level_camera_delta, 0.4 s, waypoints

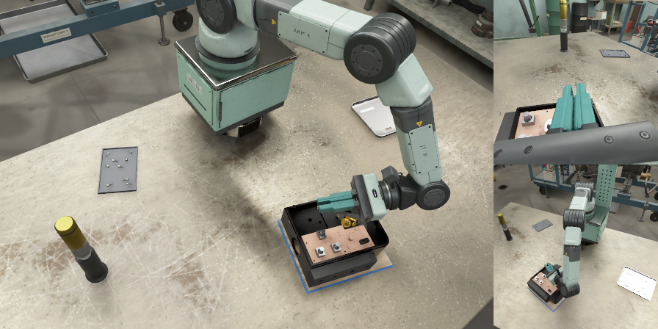R 223 687 418, -97 23 -9, -15 -22 96, 6. Camera 829, 6 80 60, 100 -8 0

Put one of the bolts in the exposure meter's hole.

R595518515481464499494
